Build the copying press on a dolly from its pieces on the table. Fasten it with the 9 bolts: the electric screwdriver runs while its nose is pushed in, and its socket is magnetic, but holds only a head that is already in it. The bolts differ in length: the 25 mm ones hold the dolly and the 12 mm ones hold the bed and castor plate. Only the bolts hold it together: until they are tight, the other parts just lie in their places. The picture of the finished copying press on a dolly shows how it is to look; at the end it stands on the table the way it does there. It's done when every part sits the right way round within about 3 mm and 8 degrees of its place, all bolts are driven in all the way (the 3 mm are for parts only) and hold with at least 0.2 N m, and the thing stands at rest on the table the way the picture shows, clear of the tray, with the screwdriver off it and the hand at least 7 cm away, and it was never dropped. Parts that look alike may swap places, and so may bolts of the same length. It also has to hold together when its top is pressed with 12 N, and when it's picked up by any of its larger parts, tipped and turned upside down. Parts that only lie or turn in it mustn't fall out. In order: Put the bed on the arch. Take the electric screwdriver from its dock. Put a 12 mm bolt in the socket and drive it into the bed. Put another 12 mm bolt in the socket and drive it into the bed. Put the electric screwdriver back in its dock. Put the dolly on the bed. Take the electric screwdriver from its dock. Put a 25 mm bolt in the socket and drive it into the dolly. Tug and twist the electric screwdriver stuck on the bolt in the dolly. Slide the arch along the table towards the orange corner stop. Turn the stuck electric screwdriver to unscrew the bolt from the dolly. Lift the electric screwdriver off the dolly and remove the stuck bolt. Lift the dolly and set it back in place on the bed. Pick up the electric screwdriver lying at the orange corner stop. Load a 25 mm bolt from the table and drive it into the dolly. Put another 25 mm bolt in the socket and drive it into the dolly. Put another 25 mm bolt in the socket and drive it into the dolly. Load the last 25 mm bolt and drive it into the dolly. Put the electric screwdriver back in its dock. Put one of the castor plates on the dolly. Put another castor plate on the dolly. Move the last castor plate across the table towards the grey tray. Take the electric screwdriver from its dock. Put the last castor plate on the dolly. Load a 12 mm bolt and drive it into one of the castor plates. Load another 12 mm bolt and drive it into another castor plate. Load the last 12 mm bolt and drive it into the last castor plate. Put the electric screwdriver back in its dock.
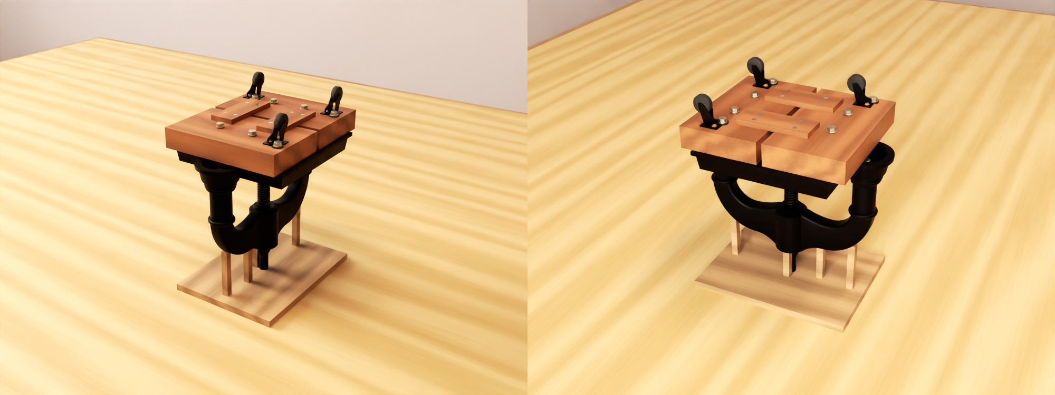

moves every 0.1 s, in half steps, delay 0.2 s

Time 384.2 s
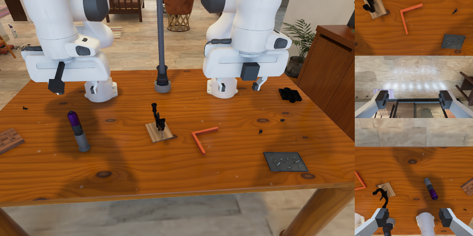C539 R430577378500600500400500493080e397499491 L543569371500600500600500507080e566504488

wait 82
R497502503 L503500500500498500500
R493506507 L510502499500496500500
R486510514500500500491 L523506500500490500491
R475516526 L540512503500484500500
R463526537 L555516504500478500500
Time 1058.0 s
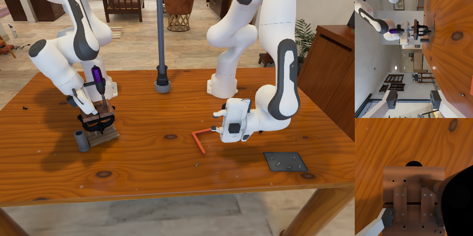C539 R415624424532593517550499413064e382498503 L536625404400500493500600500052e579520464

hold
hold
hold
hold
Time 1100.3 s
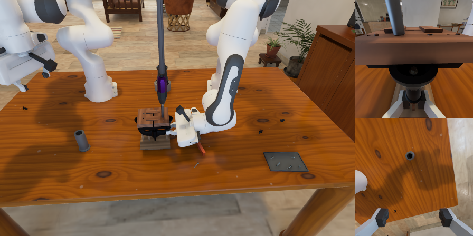C539 R384584404500600501471501404080e383499519 L490647415402519494494500600012e563526458

hold
hold
hold
hold
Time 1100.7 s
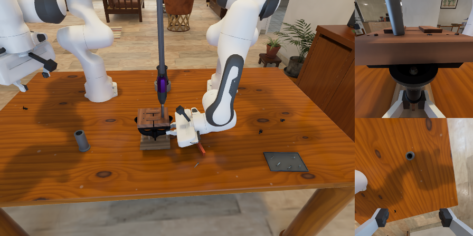C539 R384584404500600501471501404080e383499519 L490647415402519494494500600012e563526457

hold
hold
hold
hold
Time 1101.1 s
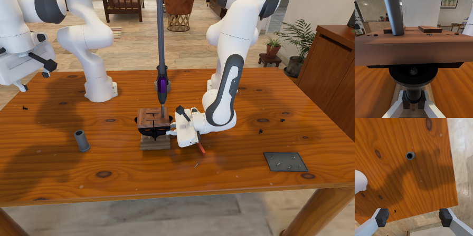C539 R384584404500600501471501404080e383499519 L490647415402519494494500600012e563526458

hold
hold
hold
hold
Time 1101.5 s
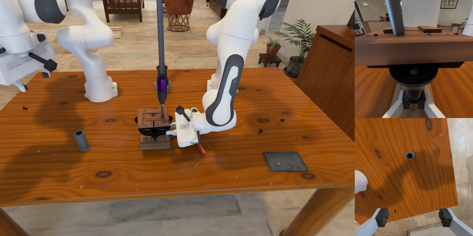C539 R384584404500600501471501404080e383499519 L490647415402519494494500600012e563526458

hold
hold
hold
hold
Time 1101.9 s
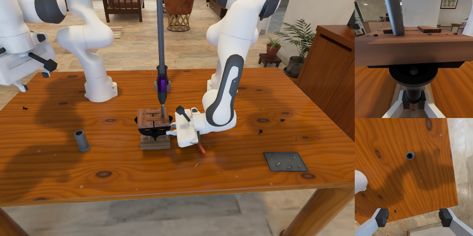C539 R384584404500600501471501404080e383499519 L490647415402519494494500600012e563527457

hold
hold
hold
L497500500499500499500
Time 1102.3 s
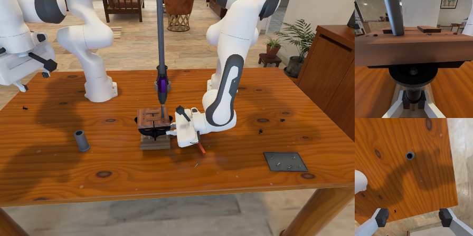C539 R384584404500600501471501404080e383499519 L490647415402519494494500600012e563526458

hold
hold
hold
hold
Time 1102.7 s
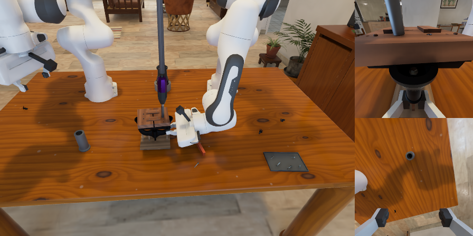C539 R384584404500600501471501404080e383499519 L490647415402519494494500600012e563526458

hold
hold
hold
hold
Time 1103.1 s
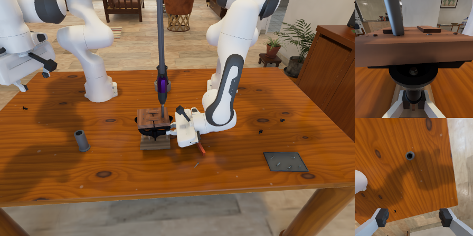C539 R384584404500600501471501404080e383499519 L490647415402519494494500600012e563526458

hold
hold
hold
hold
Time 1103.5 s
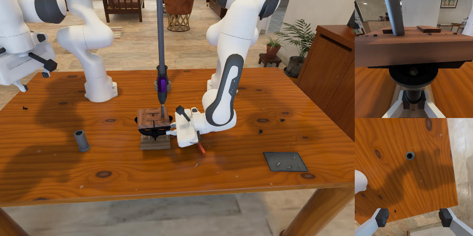C539 R384584404500600501471501404080e383499519 L490647415402519494494500600012e563526458

hold
hold
hold
hold
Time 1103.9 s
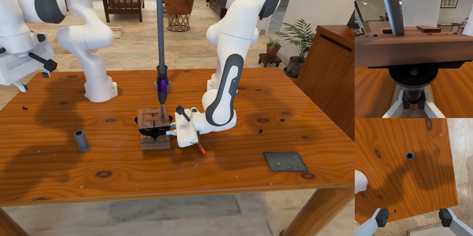C539 R384584404500600501471501404080e383499519 L490647415402520494494500600012e563526458

hold
hold
hold
hold
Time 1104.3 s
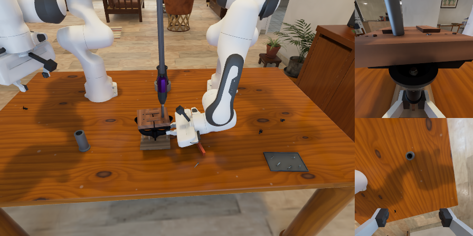C539 R384584404500600501471501404080e383499519 L490647415402519494494500600012e563526458

hold
hold
hold
hold
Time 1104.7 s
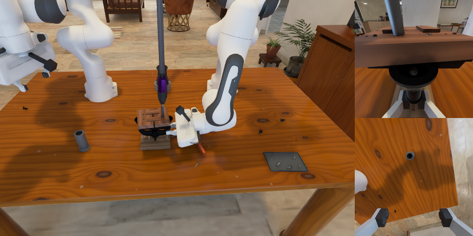C539 R384584404500600501471501404080e383499519 L490647415402520494494500600012e563526458

hold
hold
hold
hold
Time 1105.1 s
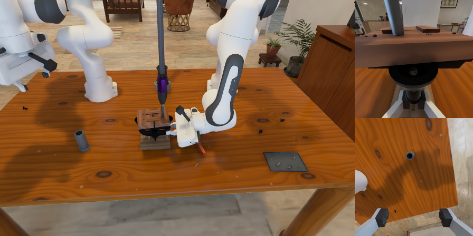C539 R384584404500600501471501404080e383499519 L490647415402520494494500600012e563526458

hold
hold
hold
hold
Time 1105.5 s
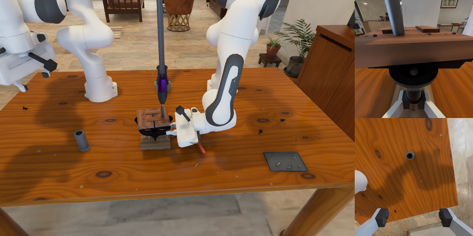C539 R384584404500600501471501404080e383499519 L490647415402519494494500600012e563526458

hold
hold
hold
hold
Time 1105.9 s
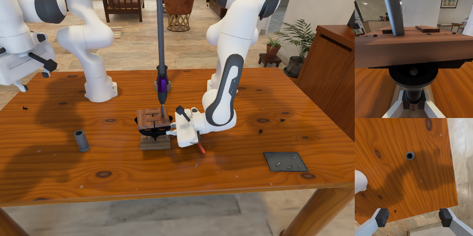C539 R384584404500600501471501404080e383499519 L490647415402519494494500600012e563526458

hold
hold
hold
hold
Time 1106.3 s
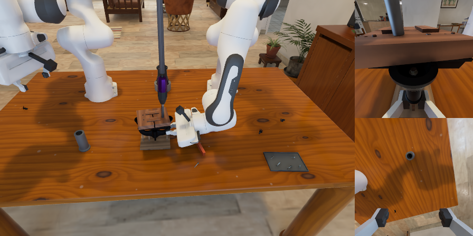C539 R384584404500600501471501404080e383499519 L490647415402520494494500600012e563526458

hold
hold
hold
hold
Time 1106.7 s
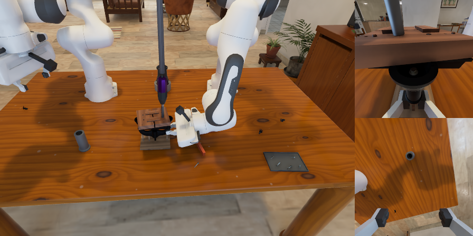C539 R384584404500600501471501404080e383499519 L490647415402520494494500600012e563526458

hold
hold
hold
hold
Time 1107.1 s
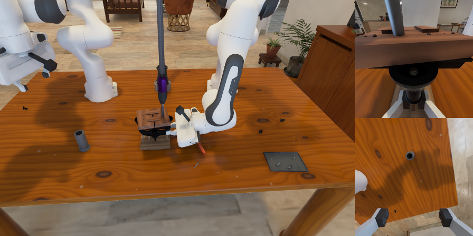C539 R384584404500600501471501404080e383499519 L490647415402519494494500600012e563526458

hold
hold
hold
hold
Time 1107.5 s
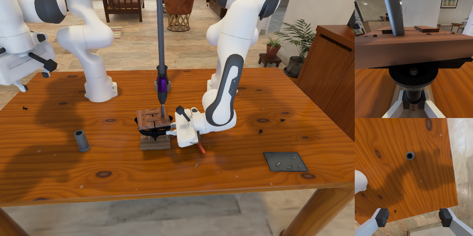C539 R384584404500600501471501404080e383499519 L490647415402519494494500600012e563526458

hold
hold
hold
hold
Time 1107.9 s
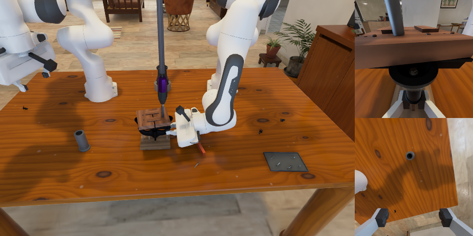C539 R384584404500600501471501404080e383499519 L490647415402519494494500600012e563526458

hold
hold
hold
hold
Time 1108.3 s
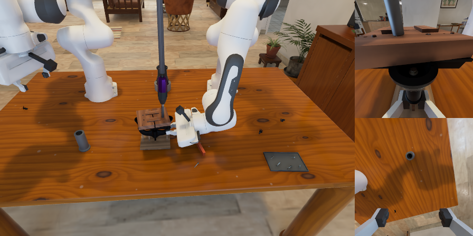C539 R384584404500600501471501404080e383499519 L490647415402519494494500600012e563526458

hold
hold
hold
hold
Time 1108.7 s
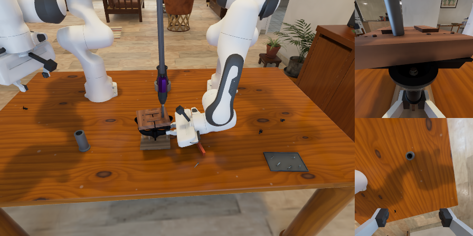C539 R384584404500600501471501404080e383499519 L490647415402520494494500600012e563526458

hold
hold
hold
hold
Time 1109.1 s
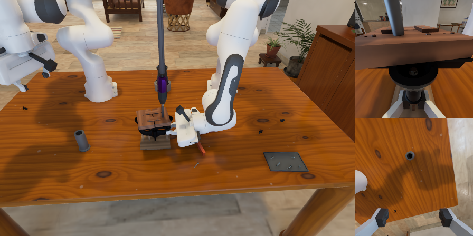C539 R384584404500600501471501404080e383499519 L490647415402520494494500600012e563526458

hold
hold
hold
hold
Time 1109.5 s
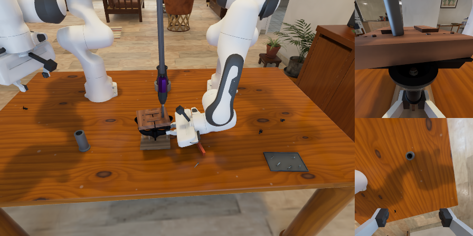C539 R384584404500600501471501404080e383499519 L490647415402519494494500600012e563526458

hold
hold
hold
hold
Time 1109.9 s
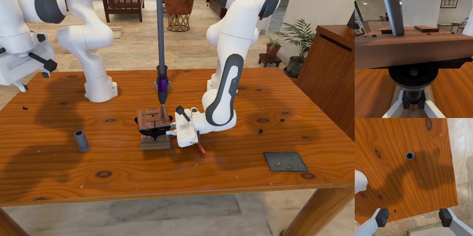C539 R384584404500600501471501404080e383499519 L490647415402519494494500600012e563526458

hold
hold
hold
hold
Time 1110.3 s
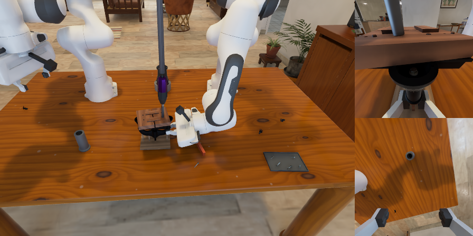C539 R384584404500600501471501404080e383499519 L490647415402520494494500600012e563526458

hold
hold
hold
hold
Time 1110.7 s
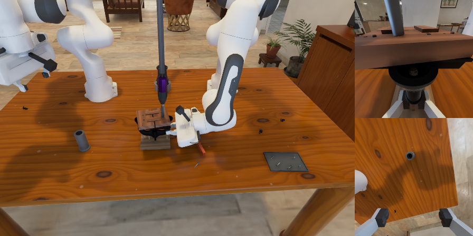C539 R384584404500600501471501404080e383499519 L490647415402520494494500600012e563526458

hold
hold
hold
hold
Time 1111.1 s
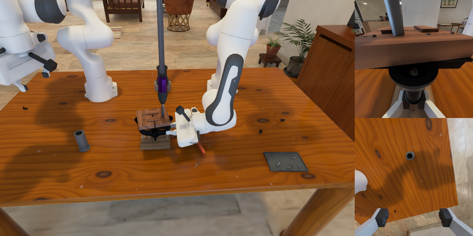C539 R384584404500600501471501404080e383499519 L490647415402520494494500600012e563526458

hold
hold
hold
hold
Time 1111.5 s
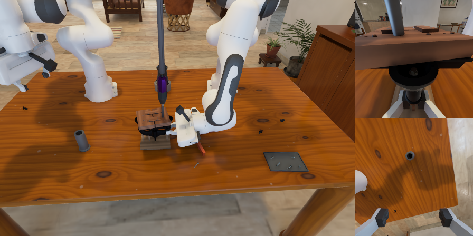C539 R384584404500600501471501404080e383499519 L490647415402519494494500600012e563526458

hold
hold
R507498501500502500500
R516496501500504500476
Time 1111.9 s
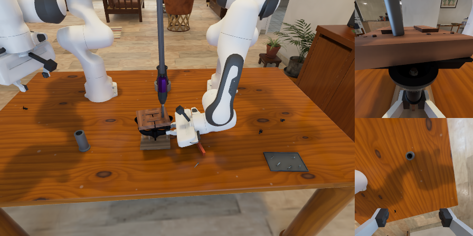C539 R384584404500600501471501404080e383499519 L490647415402520494494500600012e563526458

R533490501500508500500
R547486501500514500500
R566478504500518500500
R581474507500522500500
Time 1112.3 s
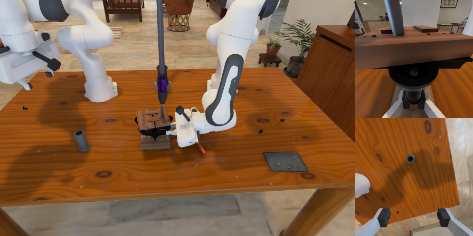C539 R390582404500600501465501406060e383499520 L490647415402520494494500600012e563526458

R589470507500526500500
R591468508500528500500
R593470505500528500500
R593476505500526500500
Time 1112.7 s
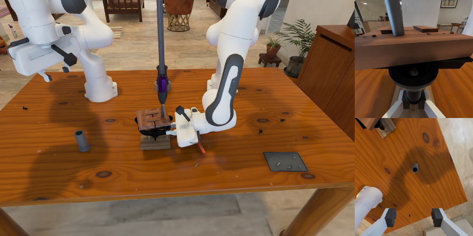C539 R406577405500600500450500413056e385499521 L490647415402520494494500600012e563526458

R593482505501524499500
R592486507501524499500
R591492505500524500500
R589496504499524499500
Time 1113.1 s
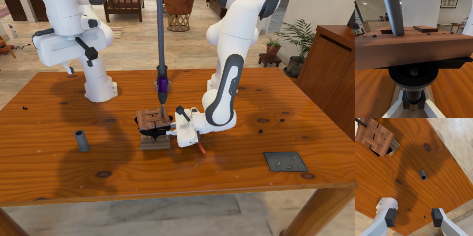C539 R429571407500600501431500427056e389498518 L490647415402519494494500600012e563526458

R589500504500522497500
R589502504501522499500
R589502504500522500500
R589502507499522499500
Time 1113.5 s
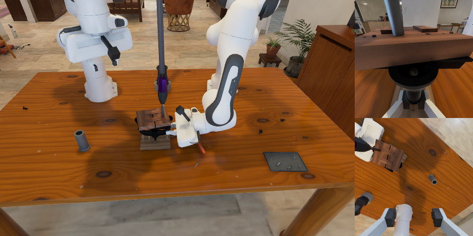C539 R448571407500600500419500441056e393498512 L490647415402519494494500600012e563526458

R589502507499522499500
R589504504499522499500
R588504502499522499500
R586504504501522499500
